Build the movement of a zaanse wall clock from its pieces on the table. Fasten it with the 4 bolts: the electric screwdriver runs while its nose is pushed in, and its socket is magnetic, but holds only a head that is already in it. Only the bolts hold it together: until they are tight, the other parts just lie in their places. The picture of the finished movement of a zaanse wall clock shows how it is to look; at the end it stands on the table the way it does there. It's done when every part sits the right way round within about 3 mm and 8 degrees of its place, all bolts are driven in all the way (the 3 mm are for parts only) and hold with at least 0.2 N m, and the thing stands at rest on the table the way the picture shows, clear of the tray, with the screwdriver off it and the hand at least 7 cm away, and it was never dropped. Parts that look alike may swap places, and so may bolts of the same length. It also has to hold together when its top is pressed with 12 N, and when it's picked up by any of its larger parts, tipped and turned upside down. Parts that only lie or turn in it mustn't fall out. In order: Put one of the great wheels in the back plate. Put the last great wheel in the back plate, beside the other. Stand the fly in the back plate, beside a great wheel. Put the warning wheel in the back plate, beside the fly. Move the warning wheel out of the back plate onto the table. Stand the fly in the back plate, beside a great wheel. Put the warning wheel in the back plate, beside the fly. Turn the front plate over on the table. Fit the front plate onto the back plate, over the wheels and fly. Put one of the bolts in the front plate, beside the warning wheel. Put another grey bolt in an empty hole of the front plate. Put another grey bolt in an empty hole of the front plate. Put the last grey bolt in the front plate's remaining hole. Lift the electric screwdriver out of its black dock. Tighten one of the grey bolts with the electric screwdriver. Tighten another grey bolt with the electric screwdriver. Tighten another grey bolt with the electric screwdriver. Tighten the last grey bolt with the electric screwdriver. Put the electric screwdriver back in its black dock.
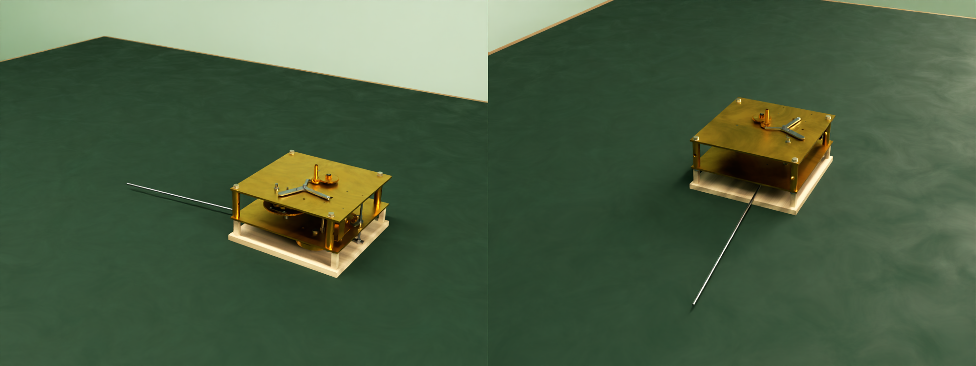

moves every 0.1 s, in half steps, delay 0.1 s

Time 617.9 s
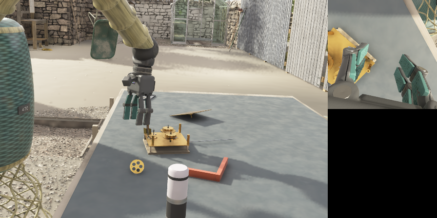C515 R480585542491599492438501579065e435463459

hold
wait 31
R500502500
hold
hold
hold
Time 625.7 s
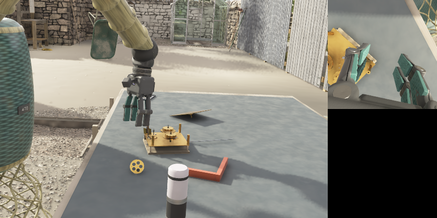C515 R480586541491599492437501578060e435463459

hold
hold
hold
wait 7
R500502500499500498500
R500502500499500496500e498500501
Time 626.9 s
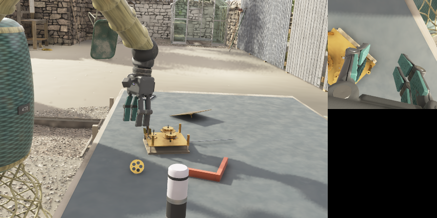C515 R481586541492599492438501578060e435463459

hold
hold
hold
hold
hold
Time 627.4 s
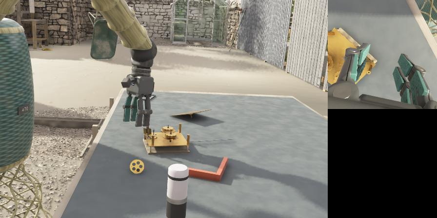C515 R481586541493599491438503578060e434463459

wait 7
R500498500
R500494500
R500494500
hold
hold
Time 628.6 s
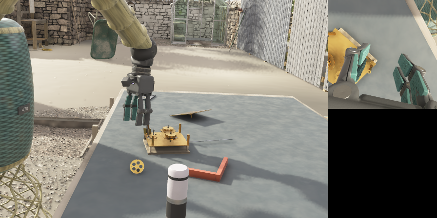C515 R481585541493599491438502578060e434463458

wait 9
R503498501
R505496502500500500505
R515496506
R524494509499500503509
R536496513498500505500
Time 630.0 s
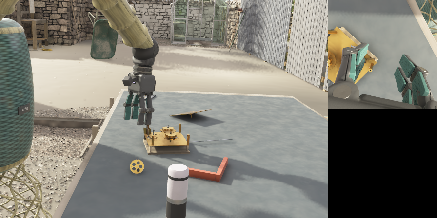C515 R482584542493599491438502578065e435463459

R548498515498500505505
R548500517498500505500e532528519
R543500515498502505500
R533500510499502504500
R520500508
